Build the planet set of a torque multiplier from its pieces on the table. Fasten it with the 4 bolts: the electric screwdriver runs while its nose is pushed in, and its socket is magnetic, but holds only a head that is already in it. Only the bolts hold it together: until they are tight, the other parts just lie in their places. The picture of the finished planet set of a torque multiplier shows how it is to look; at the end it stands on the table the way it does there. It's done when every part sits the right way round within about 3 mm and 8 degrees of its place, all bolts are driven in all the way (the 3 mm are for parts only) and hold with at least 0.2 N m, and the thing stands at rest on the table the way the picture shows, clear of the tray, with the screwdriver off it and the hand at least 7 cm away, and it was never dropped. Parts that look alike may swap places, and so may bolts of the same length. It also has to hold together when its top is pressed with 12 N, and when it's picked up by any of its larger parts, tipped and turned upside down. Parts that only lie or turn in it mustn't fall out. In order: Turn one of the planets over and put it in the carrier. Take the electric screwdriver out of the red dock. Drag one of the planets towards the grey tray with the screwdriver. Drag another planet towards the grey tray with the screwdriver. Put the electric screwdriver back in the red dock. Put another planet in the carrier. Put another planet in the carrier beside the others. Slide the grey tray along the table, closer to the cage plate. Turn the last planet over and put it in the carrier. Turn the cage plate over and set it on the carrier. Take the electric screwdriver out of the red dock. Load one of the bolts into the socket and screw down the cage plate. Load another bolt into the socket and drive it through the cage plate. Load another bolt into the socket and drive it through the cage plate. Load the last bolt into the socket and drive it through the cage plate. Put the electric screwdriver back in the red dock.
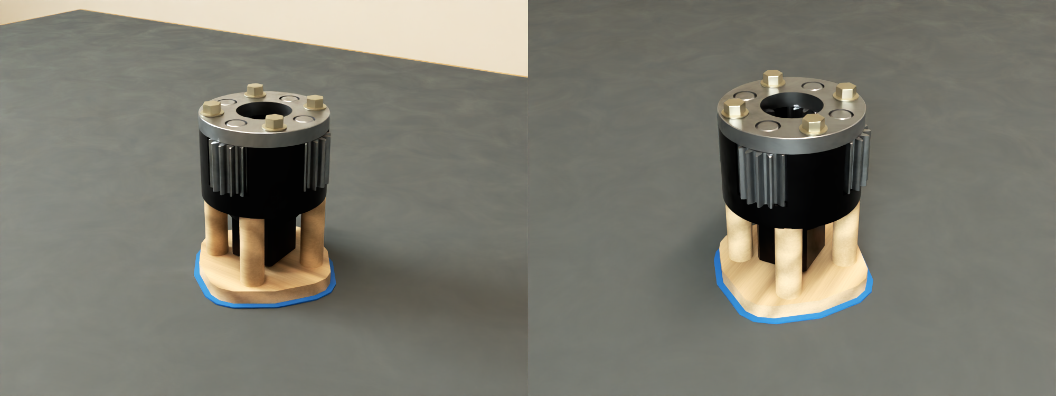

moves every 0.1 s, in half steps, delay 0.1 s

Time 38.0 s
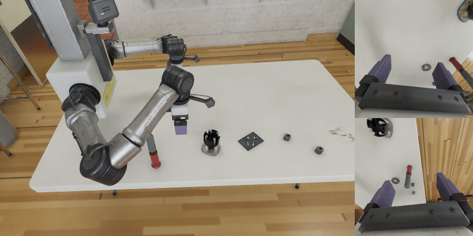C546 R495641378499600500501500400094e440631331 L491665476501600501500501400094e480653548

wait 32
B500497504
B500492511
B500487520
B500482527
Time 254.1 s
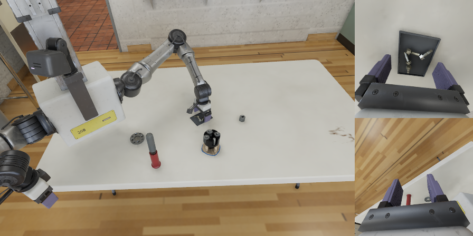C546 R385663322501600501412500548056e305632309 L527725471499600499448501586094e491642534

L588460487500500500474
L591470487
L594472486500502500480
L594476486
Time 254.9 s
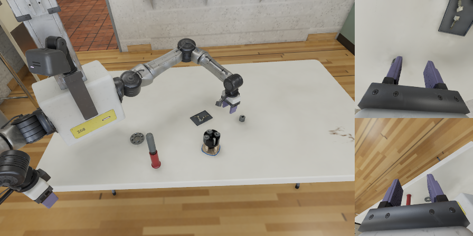C546 R385663322501600500412500548056e305632309 L569712465498600499449500586046e507653519

L576514491
L554530495
L526544498
L506538502
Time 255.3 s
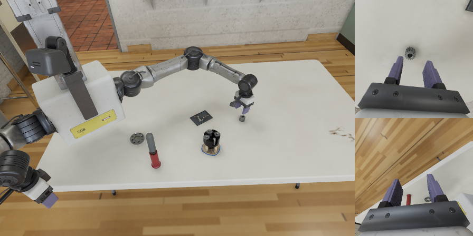C546 R385663321501600500412500548056e305632309 L580717464498600499449500586046e514658510

hold
hold
hold
hold
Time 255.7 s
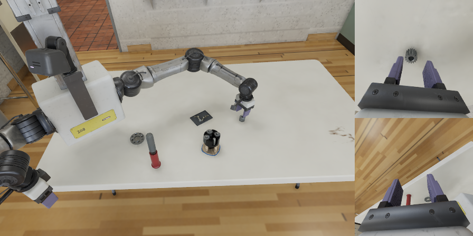C546 R385663322501600500412500548056e305632309 L580719464498600499449500586046e514658510

L500502500
hold
hold
hold
hold
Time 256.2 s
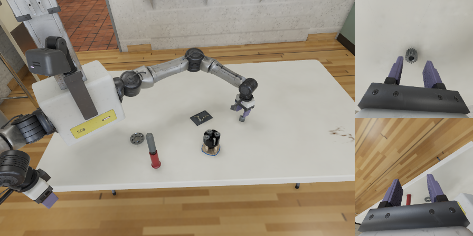C546 R385663322501600500412500548056e305632309 L580719464499600499449500586046e514658510

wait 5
L500502500
L504518498
L506534495
L507536493
L507528497
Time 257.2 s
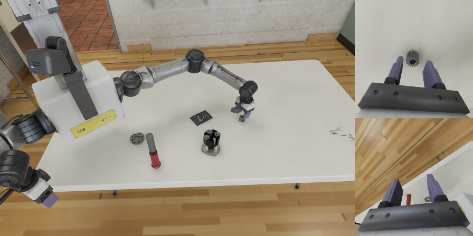C546 R385663321501600500412500548056e305632309 L582725463499600499449500586046e515660508

L503524499
L503522499
L501514498
L500504500
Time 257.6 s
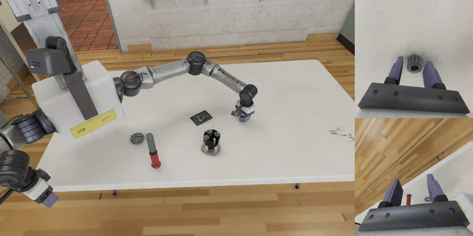C546 R385663322501600500412500548056e305632309 L582729463498600499449500586046e516661506

hold
L501500503501500498474
L500500500
hold
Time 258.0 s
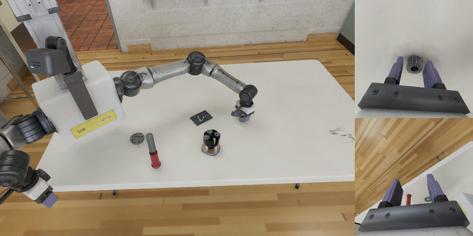C546 R385663322501600500412500548056e305632309 L582729464499600499449500586046e515661507

hold
hold
hold
hold
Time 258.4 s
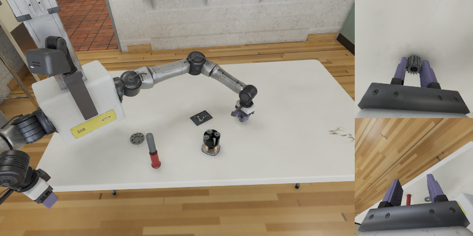C546 R385663322501600500412500548056e305632309 L582729463499600499449500586031e515661507

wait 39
L498484499
L497460498
L486438488
L471428475
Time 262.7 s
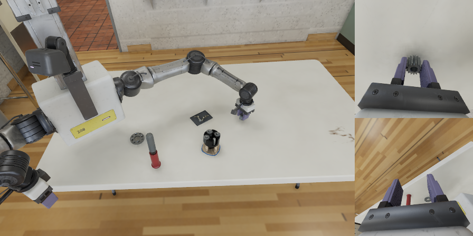C546 R385663322501600500412500548056e305632309 L580720461500600499449500586031e514659509

L456428465
L444432457
L438438456499502502500
L438442456
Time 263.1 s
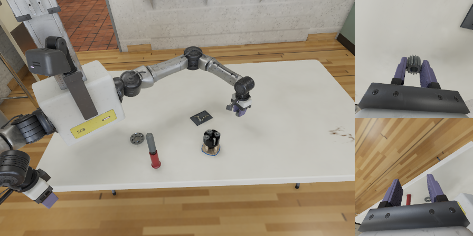C546 R385663322501600500412500548056e305632309 L570707454500600499450501586031e512656513

L438444456e497502505
L438444456
L438444453
L439442451
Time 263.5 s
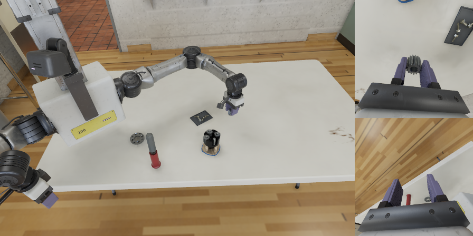C546 R385663322501600501412500548056e305632309 L556695444500600499450501586031e512656513

L439444451
L437442455
L442446461
L452454467
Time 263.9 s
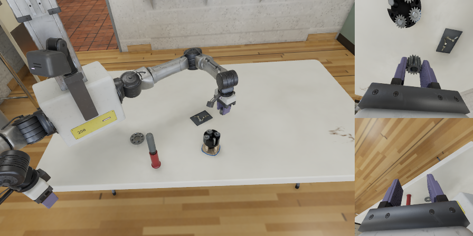C546 R385663322501600500412500548056e305632309 L543683435500600499450501586031e514656509

L465468474
L479482481
L488492489
L495496497
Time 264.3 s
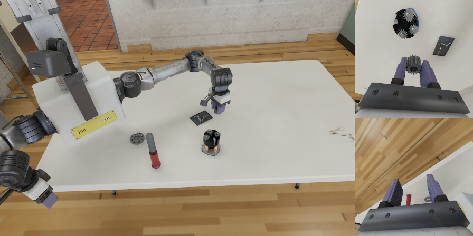C546 R385663321501600500412500548056e305632309 L538678431499600499450501586031e516657506

hold
hold
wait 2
R500498500 L500498500e499492502
R500492500 L500492500
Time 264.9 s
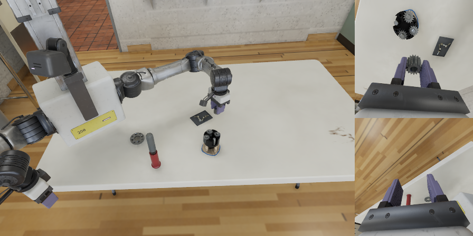C546 R385663322501600500412500548056e305632309 L538678430499600499450501587031e516657506

R500486500 L502484501e499480502
R500476500 L500476500e499472502
R500466500e500466500 L500466500e499464502
R500462500e500462500 L500460500e500460500
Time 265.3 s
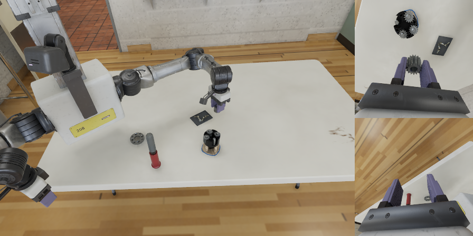C546 R385659322501600500412500548056e305627309 L538674430499600499450501587031e516651506

R500454500e500454500 L500452500e500452500
R500446500e500444500 L501446498e500444500
R500440500e500440500 L503440499e500438500
R501434498e501434498 L502432501e499434502
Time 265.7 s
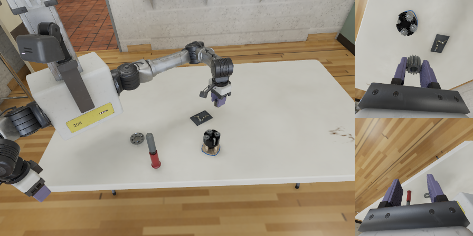C546 R385646322501600500412500548056e305616310 L538662430499600499450500587031e516640506

R500430500e501428496 L500426500e499428502
R500428500e500424493 L500420500e500422500
R500426500e500420490 L500414500e499414502
R500424500e500416486 L501410503e501410503
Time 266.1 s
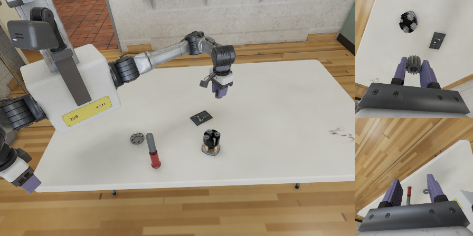C546 R385630321500600501412500548056e305601311 L538647430499600499450501587031e516626505

R500424500e500414483 L501408503e499408504
R500426500e500414478 L502410504e501408506
R500428500e498414474 L501416503e504416505
R500430500e499414470 L500428500e508426503
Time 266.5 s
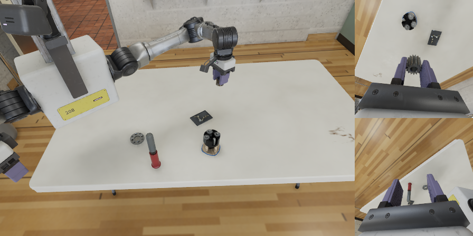C546 R385614322500600500412500548056e305586313 L538629431499600499450501587031e515608505

R500434500e498414467 L500434500e509432504
R500440500e496418463 L500438500e509436504
R497446501e495424461 L500444500e511442505
R497452501e495428458 L500452500e513448506
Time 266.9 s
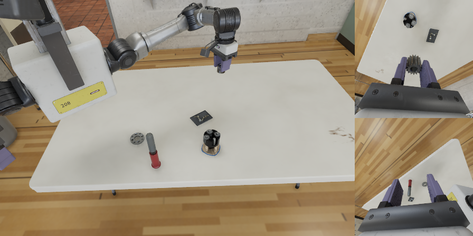C546 R385601322500600500412500548056e305573315 L538616430499600499450500587031e514594505

R498460499e496434456 L500460500e513456506
R500468500e496442456 L500466500e514464505
R500476500e496452459 L500474500e514474505
R498484499e495462461 L500484500e511482505
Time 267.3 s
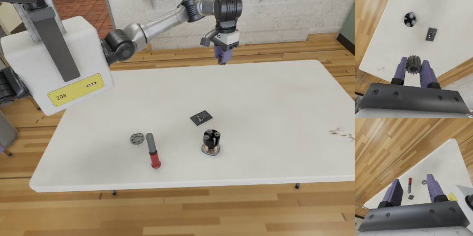C546 R385594322500600500412500548056e305565314 L538609430499600499450500587031e515587505

Re498472464
R499500502e497482469
Re497484472 Le506500502
R500498500e498484474
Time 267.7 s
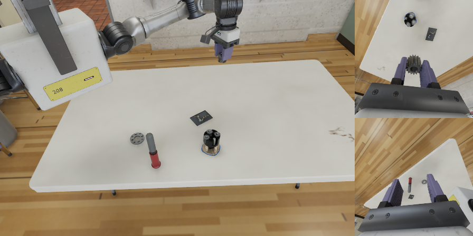C546 R385592322500600500412500548056e305563312 L538607430499600499450501587031e516585506

Re498492482 Le503510502
hold
hold
L502512504500498500500 B499501503
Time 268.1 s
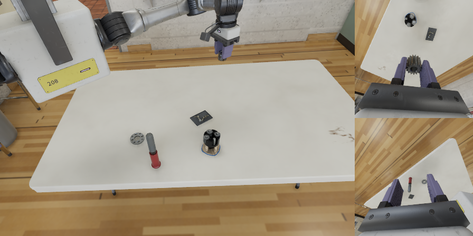C546 R385593322501600500412500548056e305562310 L538607430499600499450500587031e516585506

B498502512
B495503524
B493505537
B491507547
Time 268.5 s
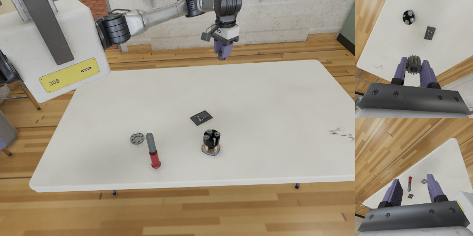C546 R390592323501600500410500543056e313562307 L538608440499600499445501584031e511586517

B489509557
L499498502 B487511564
B486513571
B487514575
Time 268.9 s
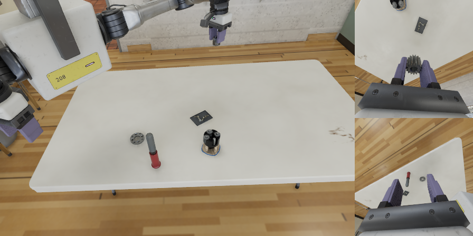C546 R413592336500600501403500524056e339562304 L534608480500600499429501571031e494586547

B487515577
B488516577
B489516575
B491516572
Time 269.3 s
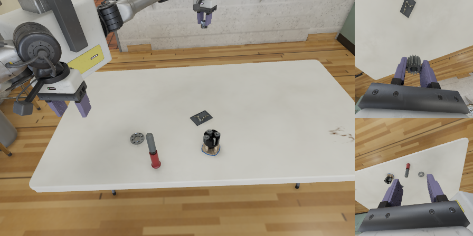C546 R434592352500600501400500504056e372562307 L524608518500600498416501555031e467586579

B493515566
B494513559
B495511549
B497509538
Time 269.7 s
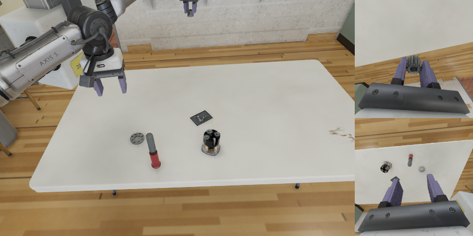C546 R454593373500600501401500483056e399562315 L507608554500600498407501537031e443586599

B498506527
B499503515
hold
hold
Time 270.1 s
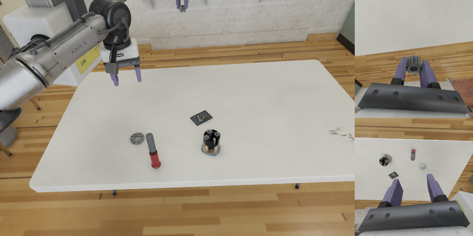C546 R458593379500600501403500478056e406562318 L501608563500600498405501531031e435586604

hold
hold
hold
hold
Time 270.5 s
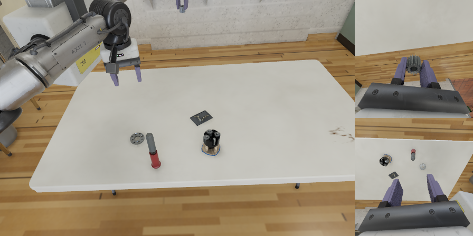C546 R458592379500600501402500478056e406562318 L502608562500600499405501532031e436586604

hold
hold
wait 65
R500506500 L500506500
R500520500e500520500 L500520500e500520500
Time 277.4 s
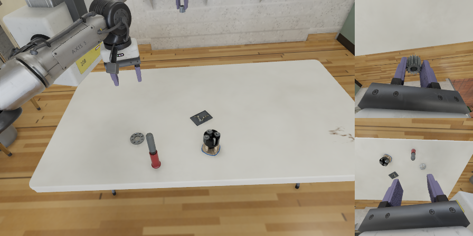C546 R458593379500600501403500478056e406562318 L502608562500600499405501532031e435586604

R500536500e500538500 L500534500e500538500
R500544500e500546500 L500542500e501548498
R500538500e500540500 L500538500e500542500
R500528500 L500528500
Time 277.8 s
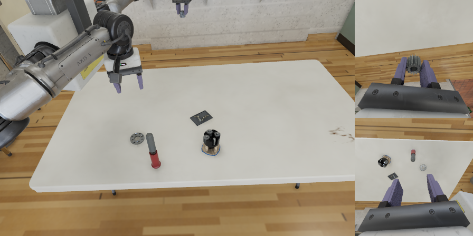C546 R458602379500600501403500478056e406571318 L502617562500600499405501532031e436595604

R500512500 Le500512500
hold
hold
hold
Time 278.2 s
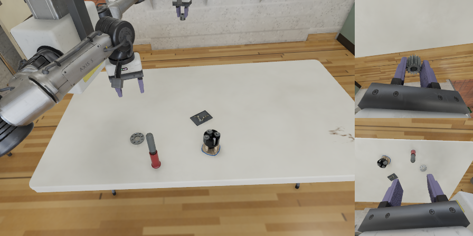C546 R458603379500600501402500478056e406572318 L502618562500600499405501532031e436596604

hold
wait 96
R504502505 L510502492498498496500
R512508515504500501500 L533504476495494487500
R523516530508500503500 L559508460489492478500
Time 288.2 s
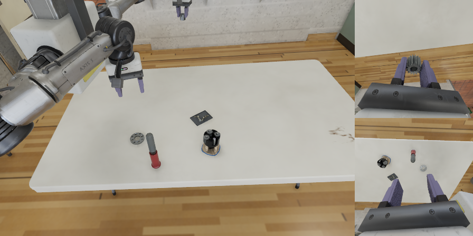C546 R459603380500600501403500478056e407572318 L503618561503600497405503531031e437596604

R538526550514500505500 L578512449484490470500
R547532566518500505503 L584516444480488465500
R551536571524500507500 L583518435479490464500
R551536571529500507497 L579522430473494465500
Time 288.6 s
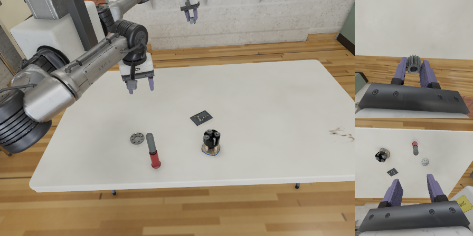C546 R468610393495599515403499478058e420574323 L522622548528595485407531520031e444596601

R551538571533500508500e554528524 L576526423470496465500e526502486
R550540573535500509493 L569528419468496466500
R553544572535500509500 L558528414463500465500
R554544573538500509500 L545532409460504466500
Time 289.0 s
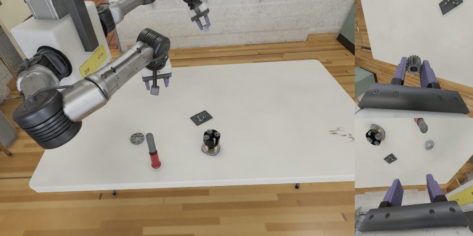C546 R478617407489593535403497477052e432582329 L535627533548582468416553509031e450598597

R557540577539500510500 L532532406456506468500
R558538575539500510500 L520534403451510472500
R559536574539502510500 L501536402448514474500
R555538571539502510496e546562543 L480536404448516477500
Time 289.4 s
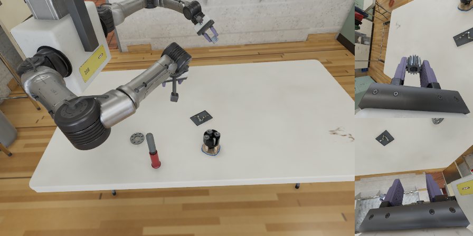C546 R492627425481576562403495476052e444596337 L542635510562550439432572490031e455604594

R549536570535500509500 L465534413447520481500e511542488
R547534566533500508500e538564550 L455530424447522486500
R552532569533502508505 L446524434445524489500e503554488
R551538571532502510500 L432532440445528492500
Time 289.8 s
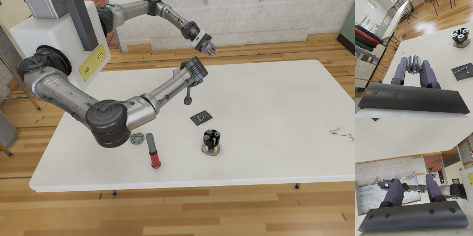C546 R501633437477559577403495475047e452609349 L535641495556519419437573474031e456615592

R547534573529500507500 L421530449444530493500
R544532574527500506500e532552575 L419530459446530495500
R537534574523502506500 L419532467451530498500
R527532571517502504500 L426528469457526500500
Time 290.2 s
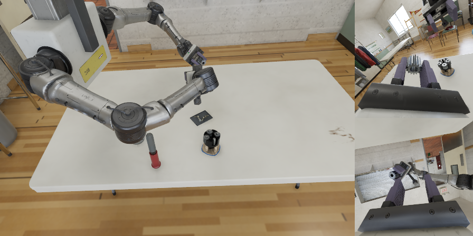C546 R511641453473540588404494474047e459622365 L519648485537481409433563460031e458626588

R513526559509500501503 L454516464468518500500
R501518544 L481504460483510500500
R499508523 L496498473
L500498490
